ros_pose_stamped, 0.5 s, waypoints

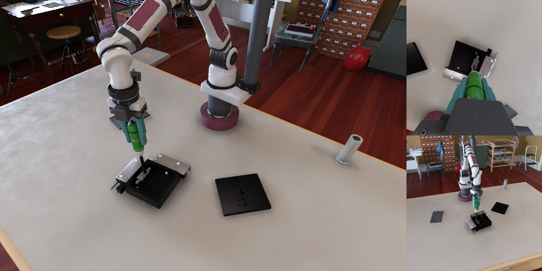R 427 -3 198, -1 -1 -100, 43 -90 0, 31. Camera 693 424 652, -59 -43 -68, -60 80 1
pose: {position: {x: 0.4270, y: -0.0026, z: 0.1975}, orientation: {x: 0.976, y: 0.219, z: -0.004, w: 0.003}}
gripper: {position: 0.0308}

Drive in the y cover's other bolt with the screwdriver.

pose: {position: {x: 0.4268, y: -0.0030, z: 0.1946}, orientation: {x: 0.976, y: 0.220, z: -0.002, w: 0.005}}
gripper: {position: 0.0000}
